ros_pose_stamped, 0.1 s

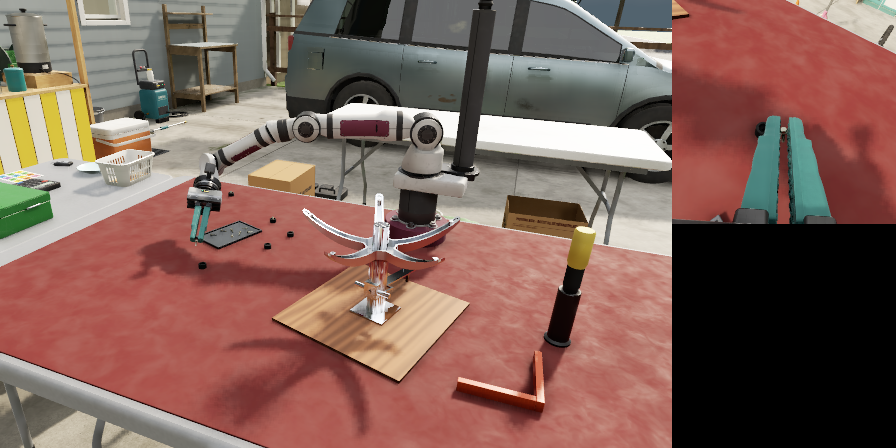R 369 -447 63, 82 35 -46, 46 -87 15, 6. Camera 1217 218 557, -86 -32 -40, -36 93 3
pose: {position: {x: 0.3692, y: -0.4469, z: 0.0633}, orientation: {x: -0.818, y: -0.244, z: -0.517, w: 0.062}}
gripper: {position: 0.0061}

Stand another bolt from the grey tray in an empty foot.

pose: {position: {x: 0.3789, y: -0.4525, z: 0.0634}, orientation: {x: -0.813, y: -0.170, z: -0.553, w: 0.071}}
gripper: {position: 0.0000}
